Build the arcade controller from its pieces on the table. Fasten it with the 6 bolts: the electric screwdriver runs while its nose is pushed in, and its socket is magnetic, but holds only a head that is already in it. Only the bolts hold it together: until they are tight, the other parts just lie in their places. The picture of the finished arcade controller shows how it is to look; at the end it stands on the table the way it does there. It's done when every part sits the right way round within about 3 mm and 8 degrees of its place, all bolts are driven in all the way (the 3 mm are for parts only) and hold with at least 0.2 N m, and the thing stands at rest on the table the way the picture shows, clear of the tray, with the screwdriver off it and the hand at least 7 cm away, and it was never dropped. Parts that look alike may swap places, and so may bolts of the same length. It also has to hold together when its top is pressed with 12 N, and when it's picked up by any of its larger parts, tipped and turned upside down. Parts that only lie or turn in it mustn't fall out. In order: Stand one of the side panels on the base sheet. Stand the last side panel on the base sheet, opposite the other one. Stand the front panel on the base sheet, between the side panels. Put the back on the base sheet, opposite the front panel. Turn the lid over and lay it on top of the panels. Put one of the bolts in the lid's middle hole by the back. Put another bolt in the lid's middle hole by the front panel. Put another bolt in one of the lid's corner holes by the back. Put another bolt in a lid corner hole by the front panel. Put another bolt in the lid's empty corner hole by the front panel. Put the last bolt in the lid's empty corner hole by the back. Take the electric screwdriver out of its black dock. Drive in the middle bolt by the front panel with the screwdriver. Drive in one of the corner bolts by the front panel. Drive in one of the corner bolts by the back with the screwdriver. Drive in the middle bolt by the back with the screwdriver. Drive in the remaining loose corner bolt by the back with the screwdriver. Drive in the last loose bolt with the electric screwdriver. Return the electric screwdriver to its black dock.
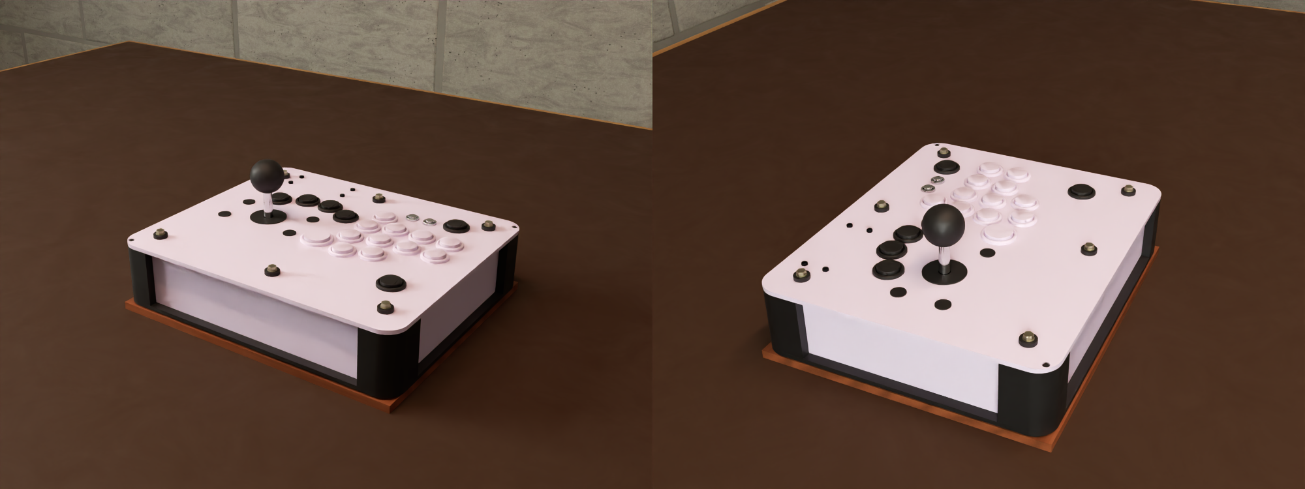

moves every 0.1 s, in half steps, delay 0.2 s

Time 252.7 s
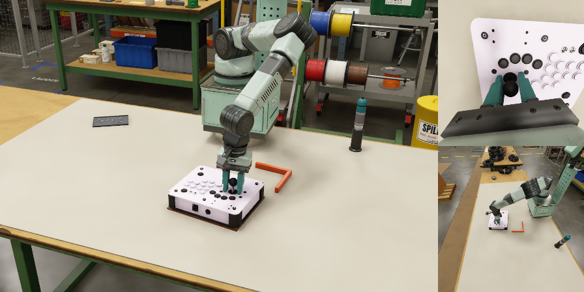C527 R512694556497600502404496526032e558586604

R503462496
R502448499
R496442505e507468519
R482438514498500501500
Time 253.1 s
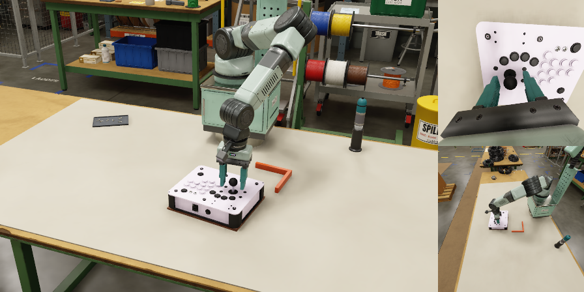C527 R512688556497600501404496526050e558583605

R466444522494500501500
R448452529490500503500
R432460538488502504500
R425466546488502504500
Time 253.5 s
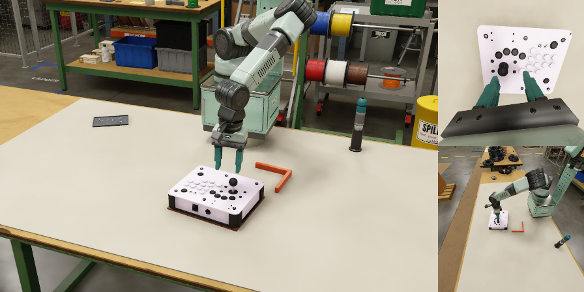C527 R507675560496600498404497526050e558574610

R416468550487500505500e455446514
R415470553484500504500
R415474557484500504463e443448516
R420478559487500505500
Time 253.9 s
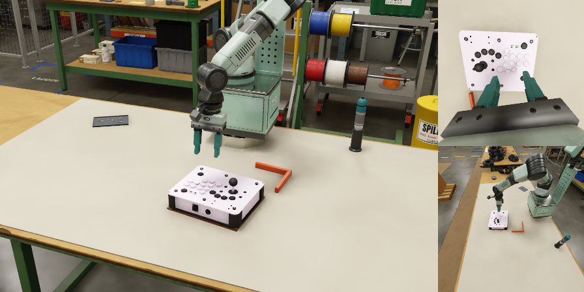C527 R490668569493599488404497527050e550563613

R422482558487500505500
R422486558486500503500
R424490557487500505500e429470510
R421492561485500506500
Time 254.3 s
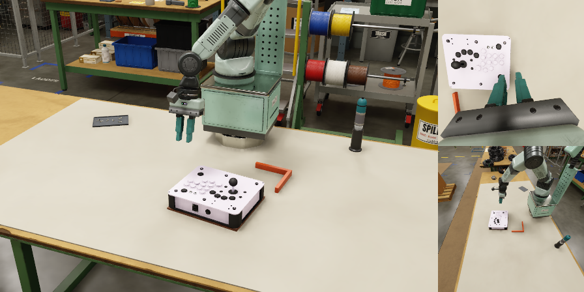C527 R473663582491597477404497528015e536552616

R422494567485500506500e428488504
R425494572486500503500
R427494576486500503500
R428496575487500505500e422506497
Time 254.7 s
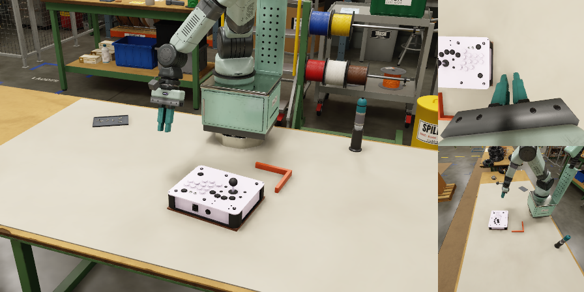C527 R456662596487593467404497528013e520547618

R428500575487500505500
R434502577487500505500
R434506577484500504500e403526503
R434512577484500504500
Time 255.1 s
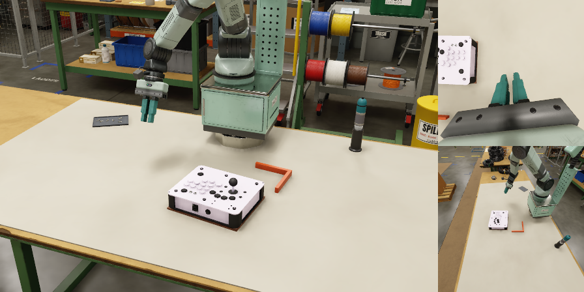C527 R441661612485589457404498529013e503548618

R433516580487500505500
R437516579487500505500
R441518582486500503500e388546535
R439520583486500503500
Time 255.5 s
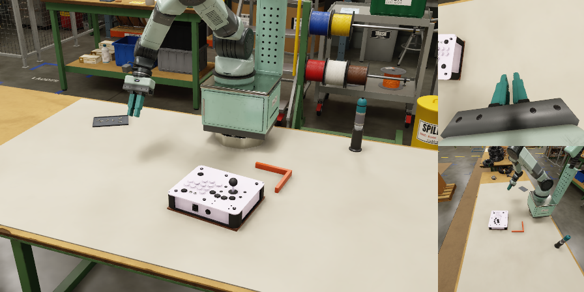C527 R426664629482583448404497529013e481554621

R438520584486500503500
R441520582486500503500
R443524586487500505500e409556572
R449528589487500505500
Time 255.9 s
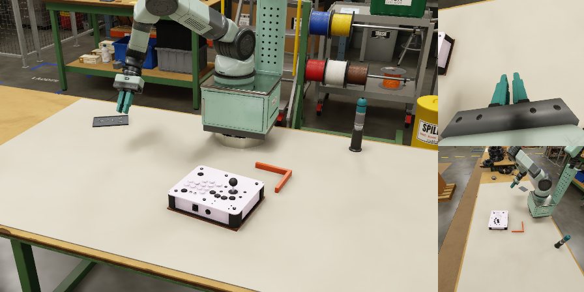C527 R413668647480577439404499529013e457564631

R456530593486500503500
R457528587486500503500
R457530587487502505500e444562587
R461534585487502505500
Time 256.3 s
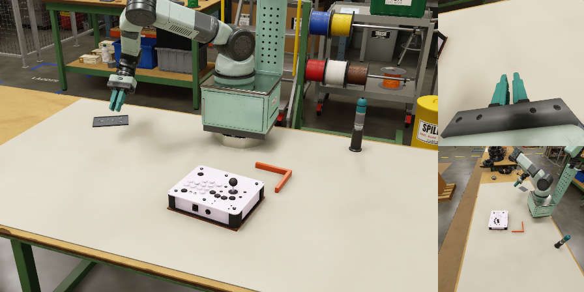C527 R403674666479569431404499529013e439576648

R463536589487502505500
R463534585487500505500
R462536587487500505500
R464538588486500503500e487558615
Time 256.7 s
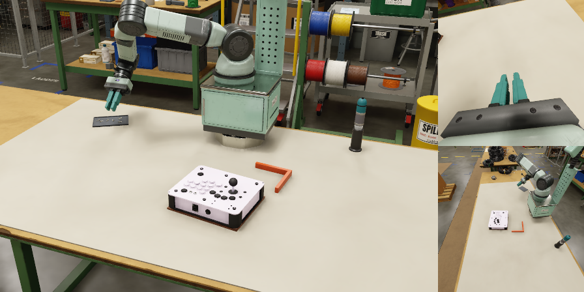C527 R394681684476561425404499530013e428589668

R469540588486502503500
R472542586487502505500e508562615
R475544578488502504500e517560611
R478546567490502503500
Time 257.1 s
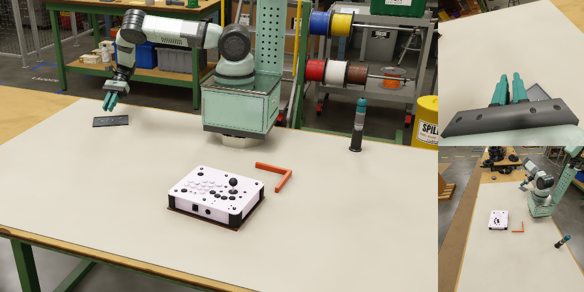C527 R387689703475552419404500529013e425602692

R484546548493500504500
R491544527
R495536512498502501500
R497526504
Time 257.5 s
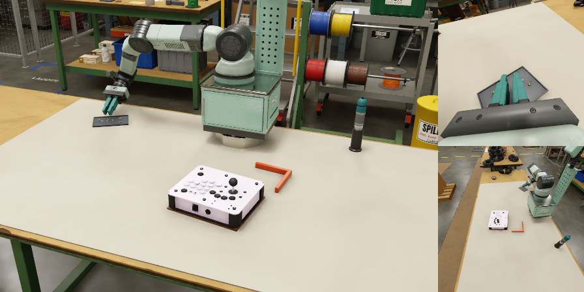C527 R383699716474546415404500529013e429616711

R499516503
R498508501
R500508500
R499506498
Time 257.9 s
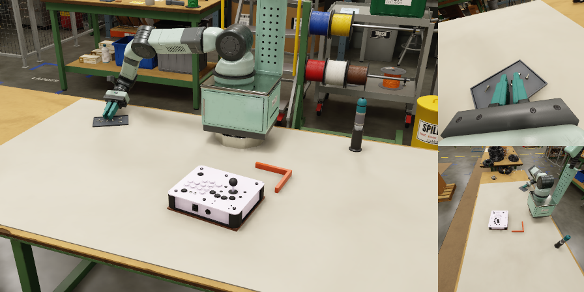C527 R383703717473546415405500530013e430622715

R500504500
R500502500
R500502500
hold
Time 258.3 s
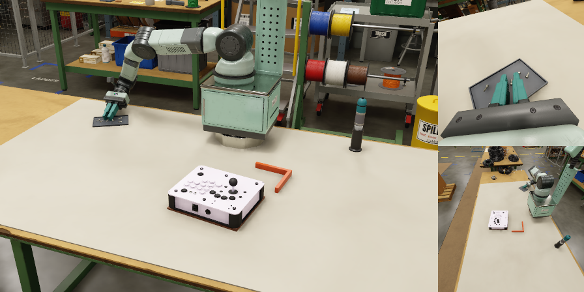C527 R383704717473545415405500530013e431623715

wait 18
R502502499500500500487
hold
hold
hold
R500500500
R501494497
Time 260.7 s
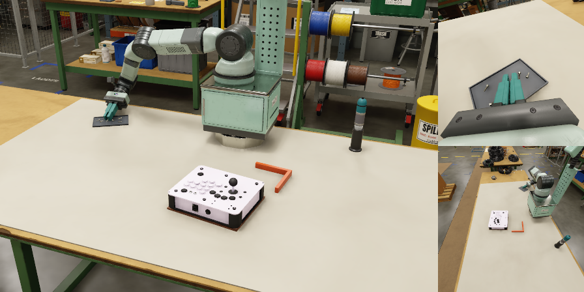C527 R383704717473545415405500530006e431623715

R503484492502500499500
R506474481504500500500
R511464469506498499500
R522456451510498497500
R531450437513498495500e480416413
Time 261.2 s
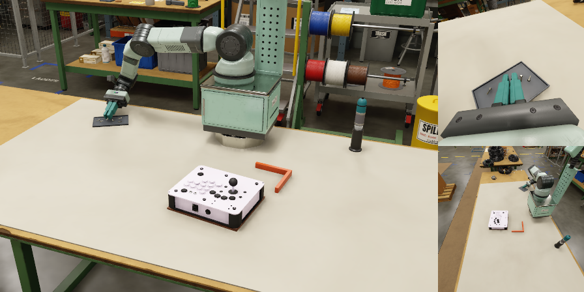C527 R384701715473547416405500530006e429618712

R535448424515498494500
R537452418515498494500
R537456414518498495500
R537460414518498495500
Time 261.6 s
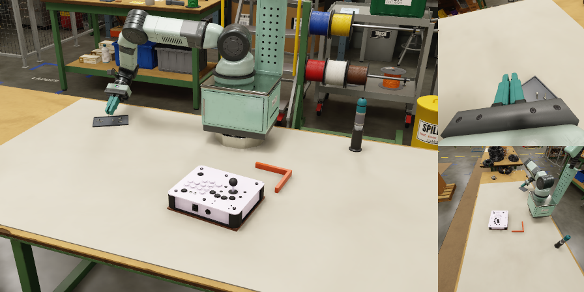C527 R389691702475555420405499530006e426601696

R538466413517500494500e523430396
R539470410517500494500
R542470406518498495500
R541468409518498495500
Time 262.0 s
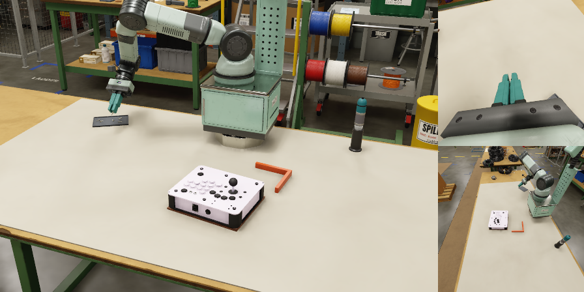C527 R397683684477565428404499530006e429584674

R541470409518498495500
R542474411518498495500e570444408
R547478413518500495500
R552480413518500495500
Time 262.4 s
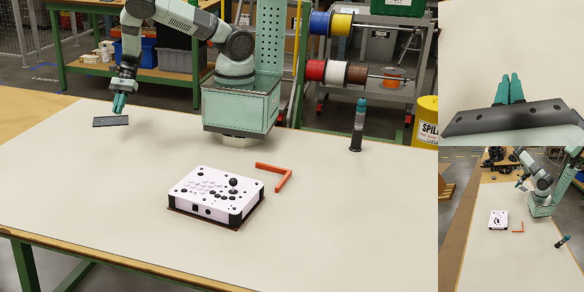C527 R406676664480575437404498529006e440570654

R553480412518500495500
R553480412518498495500e597454434
R550484414517498494500
R550488414520500494500
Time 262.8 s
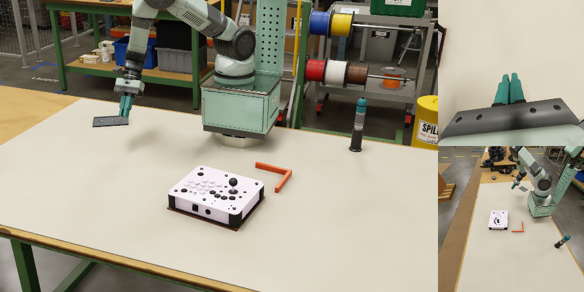C527 R417672645483583448404498528006e457558637

R549488416520500494500
R549490416518500495500
R550492414518500495500
R553494412518498495500
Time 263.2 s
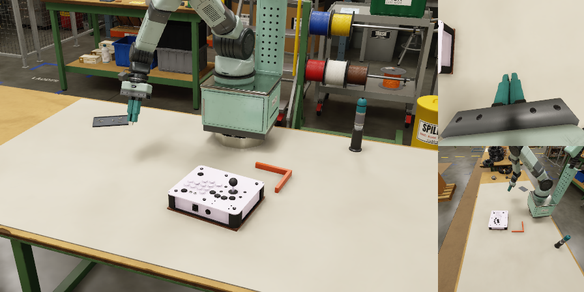C527 R428669627486591460404498527006e478550626

R553496412518498495500e579500470
R555498411518500495500
R559502413518500495500
R560506420518500495500
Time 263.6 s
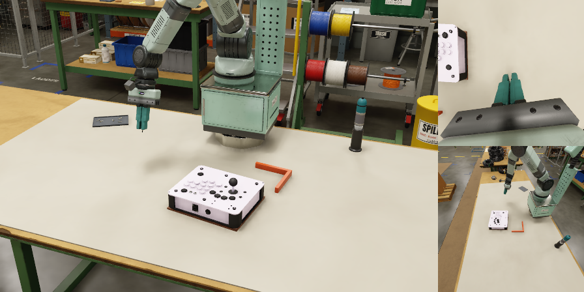C527 R439668608490596472403498526006e495547621

R562510419518500495500e582542453
R560512420518500495500
R562514416518500495500
R560516420518502495500
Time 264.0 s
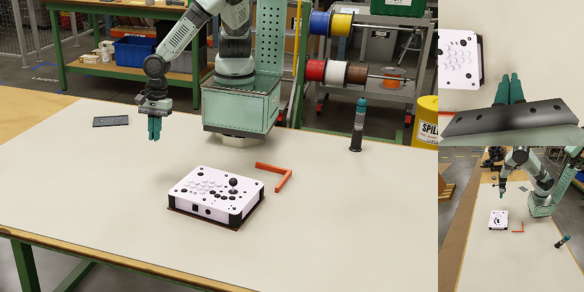C527 R451669590493599485403497525006e512553612

R563518418518500495500
R561520421518500495500
R563524425515500494500
R564526427515500494500
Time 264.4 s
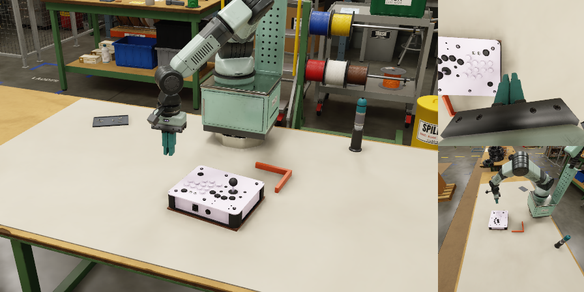C527 R465672572497600499403497525006e526566603

R564528427518500495500
R563532429518500495500
R556538438515500494500
R546542449511500495500
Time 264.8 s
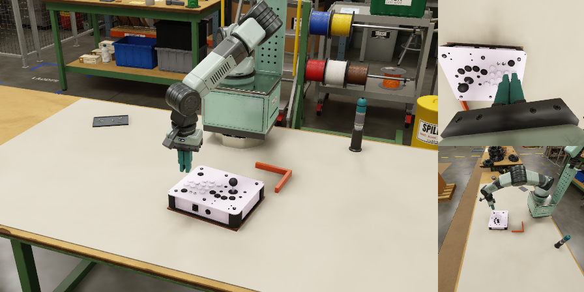C527 R479677556500599513403497524006e531580597

R533542463507500496500
R521536476504500498500
R511530487502500499500
R503520496
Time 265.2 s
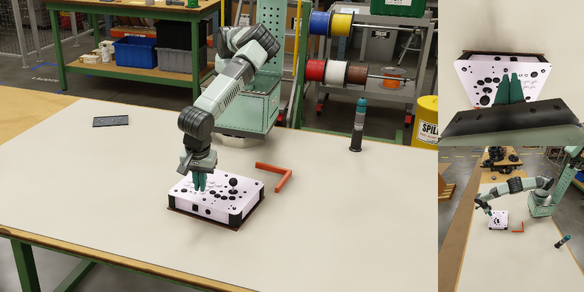C527 R489686545503597522403497524006e529594593

hold
R500502500
R500500500
hold
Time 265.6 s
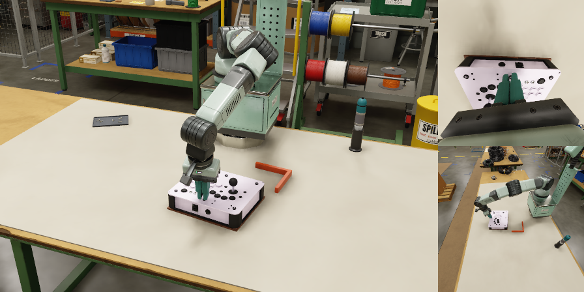C527 R490690543503597523403498524006e529598592

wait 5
R499502498
R499504498
R499504498
R500504500
R500502500
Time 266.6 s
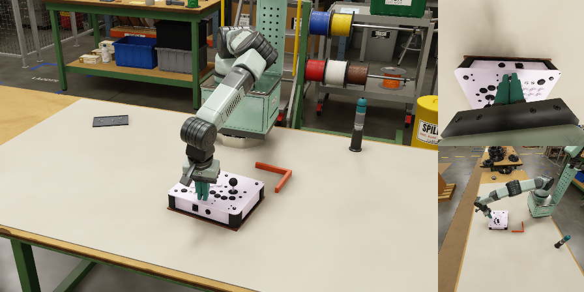C527 R490691543503597523403498524006e528598592

hold
R499500498
hold
R501500497
R502502499
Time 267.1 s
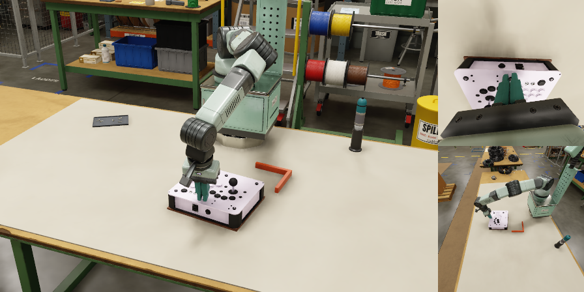C527 R490691543503597523403498524006e528599591

hold
Re506508499
R501502502
R499502503
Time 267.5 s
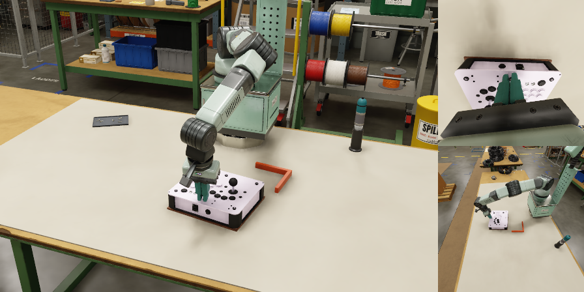C527 R490691543503597523403498524006e528599591

R498502501
R499502498
hold
hold
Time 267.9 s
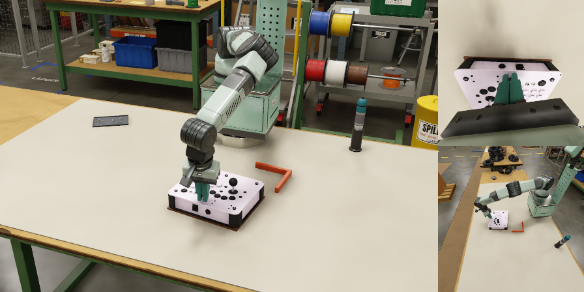C527 R490691543503597523403498524006e529600591

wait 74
R500502500
R500504500
R500506500500500500515
R500504500500500500507
hold
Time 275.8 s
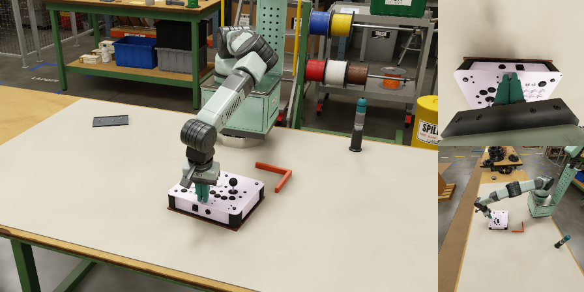C527 R490692543503597523403498524006e529600591

hold
hold
hold
R500498500
